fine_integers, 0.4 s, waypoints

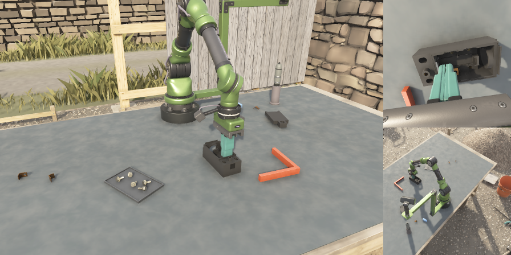R 436 -6 50, 0 0 -100, -100 -5 0, 0. Camera 1104 -386 493, -84 33 -43, 37 93 -1
43616,-602,4951,22718,-21694,27,19

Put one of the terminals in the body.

43655,-599,4218,22711,-21703,27,0
